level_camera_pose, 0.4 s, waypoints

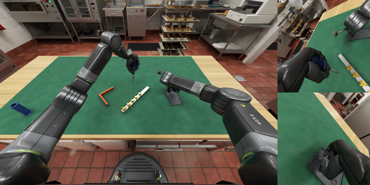R 268 570 500, 3 100 2, 90 -4 42, 3, tips 18 34 106, 18 60 108, 6 43 74, -10 40 66, -21 39 60. L -38 359 504, 0 100 0, -71 0 -71, 26, tips 15 -27 124, 23 -67 125, 6 -68 125, -10 -43 56, -21 -42 51. Base. Head 0 46. Camera 592, 0 76 65, 100 0 0
R567643375503600502590496542003t500500500i500500500m500500500r500500500l500500500 L491590376500600500429500429026t500500500i500500500m500500500r500500500l500500500 B500500500 E500500

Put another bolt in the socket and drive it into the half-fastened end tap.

R566645376i500499501 L491590376500600500429500429011t504469488i499515496m500517493
